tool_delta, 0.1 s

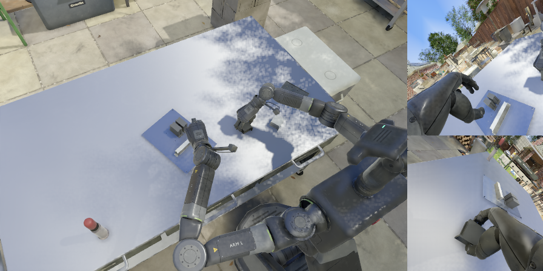R 262 1224 767, 1 100 0, -84 1 -54, 47, tips 15 16 124, 24 77 125, 6 77 125, -10 43 56, -22 42 51. L 20 988 577, -10 91 41, 23 42 -88, 43, tips 15 -18 125, 24 -76 125, 6 -76 125, -10 -40 66, -21 -39 59. Base. Camera 1244, 4 87 50, 100 -4 0

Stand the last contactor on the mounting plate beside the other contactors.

R500501483500500500485t501516497i499492499m500492498r500500500l500500500 L513497510497509496504t500502500i500498500m500498500r500500500l500500500 B500500500
